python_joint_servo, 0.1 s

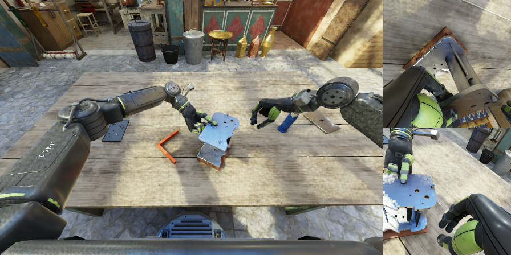R joints 52 71 -44 114 90 -64 16, 442 -249 183, -13 25 -96, 89 45 -1, 8, tips 15 35 124, 24 58 125, 6 59 125, -10 41 66, -21 39 59. L joints 78 16 -92 64 140 -73 92, 451 -93 151, -55 -84 6, 6 3 100, 2, tips 15 -31 123, 23 -46 124, 6 -48 123, -10 -43 56, -22 -42 51. Torso joints 364. Base. Head 0 50. Camera 100 -2 568, 64 0 -77, 0 -100 0
right.servo_j([0.909, 1.240, -0.765, 1.996, 1.569, -1.125, 0.279])
right.gripper.move(0.008)
right.move_thumb(0.015, 0.035, 0.124)
right.move_index(0.024, 0.058, 0.125)
right.move_middle(0.006, 0.059, 0.125)
right.move_ring(-0.010, 0.041, 0.066)
right.move_little(-0.021, 0.039, 0.059)
left.servo_j([1.369, 0.276, -1.610, 1.113, 2.442, -1.275, 1.607])
left.gripper.move(0.002)
left.move_thumb(0.015, -0.031, 0.123)
left.move_index(0.023, -0.046, 0.124)
left.move_middle(0.006, -0.048, 0.123)
left.move_ring(-0.010, -0.043, 0.056)
left.move_little(-0.022, -0.042, 0.051)
torso.move(0.364)
base.move(0.000, 0.000, 0.000)
head.move(0.001, 0.872)

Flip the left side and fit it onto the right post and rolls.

right.move_index(0.024, 0.058, 0.126)
right.move_middle(0.007, 0.058, 0.126)
right.move_ring(-0.010, 0.041, 0.065)
left.servo_j([1.369, 0.276, -1.610, 1.114, 2.444, -1.275, 1.607])
left.gripper.move(0.000)
left.move_thumb(0.021, -0.062, 0.110)
left.move_index(0.017, -0.029, 0.115)
left.move_middle(0.004, -0.036, 0.115)
left.move_little(-0.021, -0.041, 0.051)
